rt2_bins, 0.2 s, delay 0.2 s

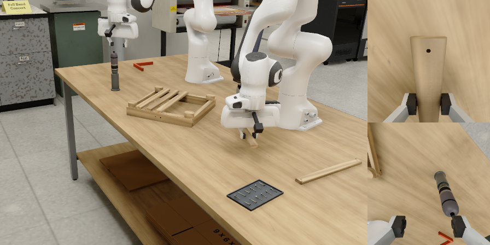R 540 -339 250, 0 0 -100, 64 -77 0, 58. L 412 511 80, 0 1 -100, 91 -40 0, 28. Camera 1286 1488 658, -49 -79 -38, -86 52 3

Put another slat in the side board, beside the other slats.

0 128 128 128 128 128 128 71 132 92 134 128 128 117 255
